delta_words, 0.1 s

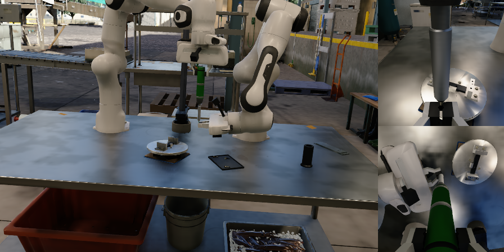R 55 185 1452, -1 100 -1, -95 0 33, 30. L 65 395 1454, -99 11 7, 7 0 100, 3. Camera 1309, 1 27 96, 100 -4 0

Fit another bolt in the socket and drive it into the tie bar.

R left 1 down 7 tipaway 0 close 30 L up 2 tipaway 0 close 2
